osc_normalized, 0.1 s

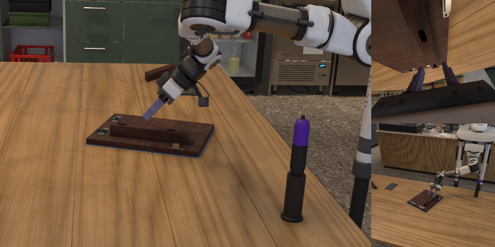R 660 -344 93, 60 -22 -77, 35 94 0, 44. Base. Camera 828 1247 591, -16 -94 -31, -99 15 5

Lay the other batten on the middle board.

[0.000, 0.000, 0.000, 0.000, 0.000, 0.000, 0.20, 0.000, -0.013, 0.000]
